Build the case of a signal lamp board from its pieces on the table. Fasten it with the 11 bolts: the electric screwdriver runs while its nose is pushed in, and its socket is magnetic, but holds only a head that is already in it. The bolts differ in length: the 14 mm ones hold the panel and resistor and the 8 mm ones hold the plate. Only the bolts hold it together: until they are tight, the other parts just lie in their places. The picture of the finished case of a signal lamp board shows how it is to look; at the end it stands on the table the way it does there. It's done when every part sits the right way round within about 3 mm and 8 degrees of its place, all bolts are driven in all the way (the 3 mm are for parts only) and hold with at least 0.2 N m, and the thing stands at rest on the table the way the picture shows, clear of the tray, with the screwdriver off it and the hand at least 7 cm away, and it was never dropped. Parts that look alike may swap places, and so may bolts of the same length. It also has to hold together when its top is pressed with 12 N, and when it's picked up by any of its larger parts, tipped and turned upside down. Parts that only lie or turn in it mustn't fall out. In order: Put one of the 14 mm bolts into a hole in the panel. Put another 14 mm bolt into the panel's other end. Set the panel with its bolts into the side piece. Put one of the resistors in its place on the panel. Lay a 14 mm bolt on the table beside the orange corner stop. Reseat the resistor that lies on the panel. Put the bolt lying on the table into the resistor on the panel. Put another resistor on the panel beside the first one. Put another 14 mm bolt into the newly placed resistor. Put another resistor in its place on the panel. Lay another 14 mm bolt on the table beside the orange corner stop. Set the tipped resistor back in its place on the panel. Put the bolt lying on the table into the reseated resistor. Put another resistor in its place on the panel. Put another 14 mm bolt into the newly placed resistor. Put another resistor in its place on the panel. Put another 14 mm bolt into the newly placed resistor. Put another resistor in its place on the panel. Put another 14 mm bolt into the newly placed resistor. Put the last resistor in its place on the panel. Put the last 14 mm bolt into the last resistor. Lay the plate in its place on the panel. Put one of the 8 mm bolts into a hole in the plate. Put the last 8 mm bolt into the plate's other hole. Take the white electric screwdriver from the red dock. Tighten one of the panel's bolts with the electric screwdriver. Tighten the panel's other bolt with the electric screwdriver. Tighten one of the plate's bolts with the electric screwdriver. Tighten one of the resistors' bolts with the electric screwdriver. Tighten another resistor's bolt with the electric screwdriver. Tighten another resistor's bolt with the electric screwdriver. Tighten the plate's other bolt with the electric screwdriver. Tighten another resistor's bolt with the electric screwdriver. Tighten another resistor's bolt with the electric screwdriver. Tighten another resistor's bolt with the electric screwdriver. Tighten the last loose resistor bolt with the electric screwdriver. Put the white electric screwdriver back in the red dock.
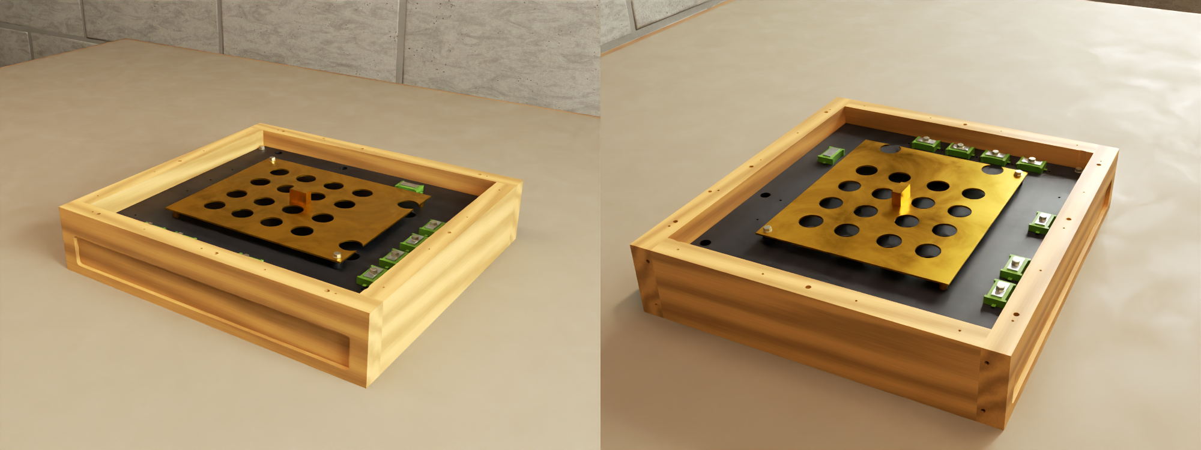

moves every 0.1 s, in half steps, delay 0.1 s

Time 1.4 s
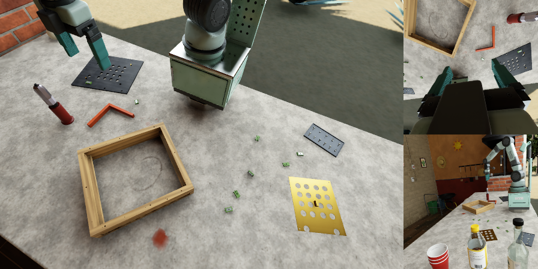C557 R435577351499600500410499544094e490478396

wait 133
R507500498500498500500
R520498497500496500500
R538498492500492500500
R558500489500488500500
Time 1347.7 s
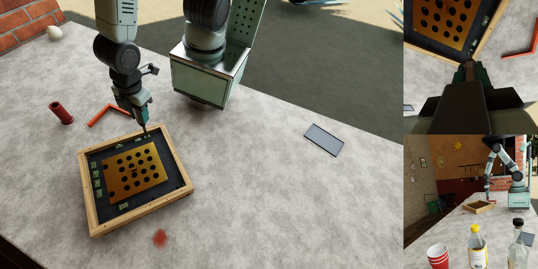C557 R459622340500600500412500547029e481490370

hold
hold
R500508500
hold
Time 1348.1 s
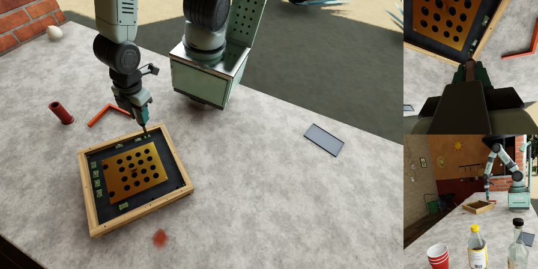C557 R459622340500600500412500547029e481490370

hold
hold
hold
hold
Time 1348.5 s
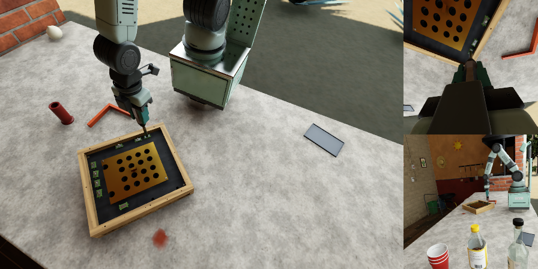C557 R459622340500600500412500547029e481491370

R500508500
hold
hold
hold
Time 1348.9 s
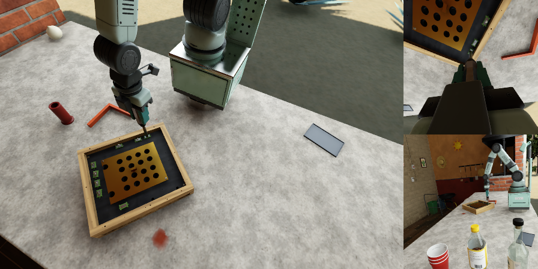C557 R459622340500600500411500546029e480491370

hold
hold
hold
hold
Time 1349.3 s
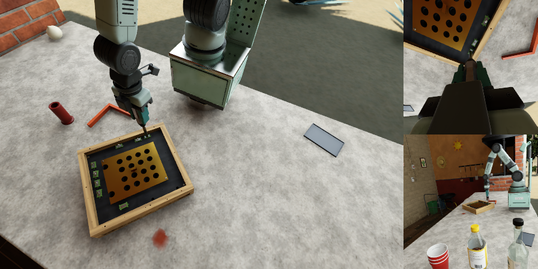C557 R459622340500600500412500547029e480491370

hold
hold
hold
R500502500
R500494500
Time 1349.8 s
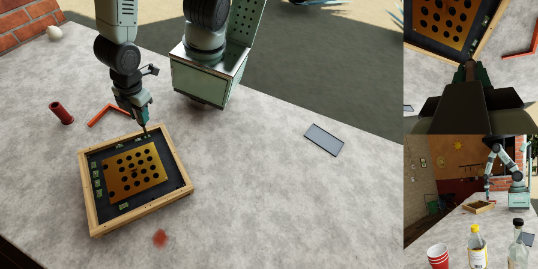C557 R459622340500600500412500547029e480491370

R501488501
R501484501
R499464501
R496446499
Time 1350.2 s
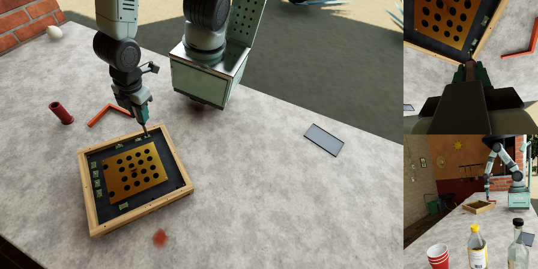C557 R459620341500600500412500547029e482489372

R480448489
R461460479
R463482481
R477506489
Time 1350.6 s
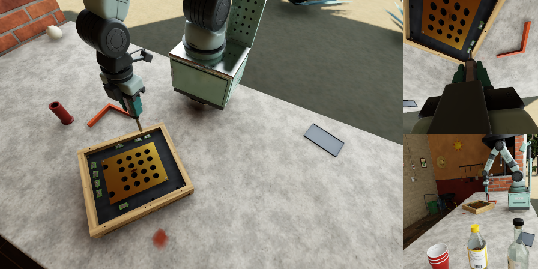C557 R455610338500600500411500547029e484486377

R489514495
R494508497
hold
R500500500
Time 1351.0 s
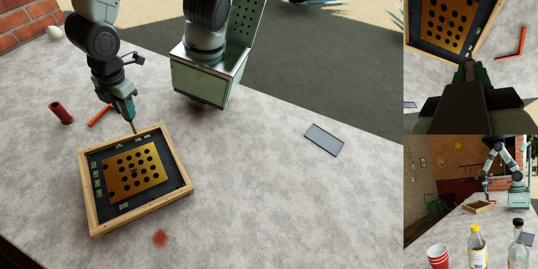C557 R451611337500600500412500547029e482487375

hold
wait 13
R500504500
R500508500
R499508499
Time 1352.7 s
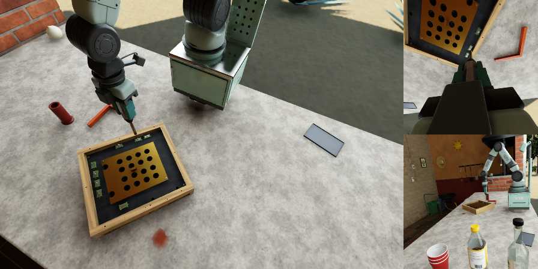C557 R451612337500600500412500547029e482488375

R499508499
R501510499
R501510499
R501508499
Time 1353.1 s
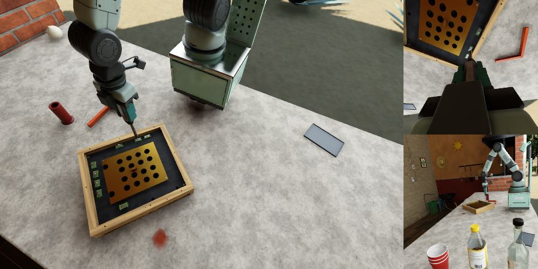C557 R451615337500600500412500547029e480489373

R500508500
R500508500
R500508500
R500508500
